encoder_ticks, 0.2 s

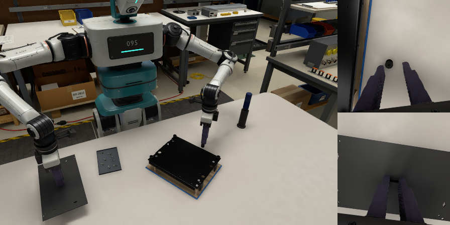R joints 95 73 -120 106 -96 65 -58, 393 -399 62, 0 0 -100, 100 3 0, 17. L joints 53 54 -72 110 -114 85 99, 406 252 47, 0 0 -100, -72 69 0, 36. Torso joints 388. Base. Camera 1088 -300 782, -73 38 -57, 44 90 2
3123,2876,680,3251,952,2784,1392,17,2651,2662,1230,3294,751,3016,3180,36,388,0,0,2048

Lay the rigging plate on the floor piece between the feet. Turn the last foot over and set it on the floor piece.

3128,2816,700,3287,951,2808,1457,0,2655,2665,1217,3293,752,3005,3073,36,391,0,0,2048
